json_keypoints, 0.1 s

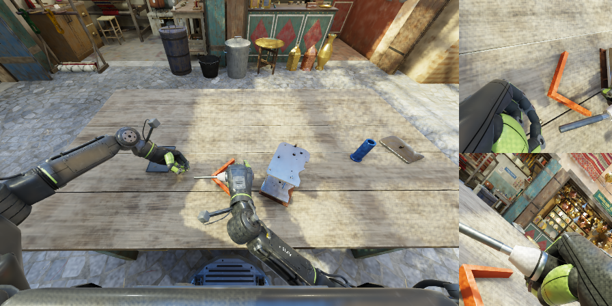R 420 -15 90, 64 -3 -77, 77 8 63, 0, tips 15 41 123, 21 47 124, 4 45 121, -12 47 122, -27 89 109. L 429 159 80, -60 -66 -46, -75 26 60, 0, tips 18 -39 106, 19 -52 108, 7 -45 63, -10 -43 56, -22 -42 51. Base. Head 0 50. Camera 99 2 588, 64 0 -77, 0 -100 0
{"right": {"points": [343.4, -12.1, 182.2, 411.9, -16.2, 83.3, 427.3, -14.6, 95.9], "thumb": [14.7, 41.1, 122.7], "index": [21.0, 47.4, 124.4], "middle": [4.0, 44.8, 121.5], "ring": [-12.0, 47.2, 121.9], "little": [-27.4, 89.1, 109.2]}, "left": {"points": [500.8, 238.3, 134.4, 421.8, 161.5, 85.8, 436.8, 156.3, 73.7], "thumb": [17.8, -39.2, 105.7], "index": [19.1, -51.7, 107.5], "middle": [6.9, -44.6, 62.6], "ring": [-9.8, -42.7, 56.3], "little": [-22.0, -42.1, 51.2]}, "base": [0.0, 0.0, 0.000], "head": [0.001, 0.872]}

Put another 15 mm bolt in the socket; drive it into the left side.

{"right": {"points": [343.3, -12.2, 183.3, 411.5, -16.2, 84.2, 426.9, -14.6, 96.7], "thumb": [23.5, 65.9, 111.6], "index": [18.0, 22.3, 109.6], "middle": [4.3, 43.4, 120.6], "ring": [-12.0, 47.4, 121.9], "little": [-27.2, 89.2, 109.5]}, "left": {"points": [491.8, 226.5, 127.5, 411.3, 150.7, 79.9, 426.6, 145.0, 67.5], "thumb": [17.8, -42.6, 103.9], "index": [19.5, -47.2, 104.6], "middle": [6.9, -44.7, 62.6], "ring": [-9.9, -43.1, 56.5], "little": [-21.7, -42.1, 51.3]}, "base": [0.0, 0.1, 0.000]}
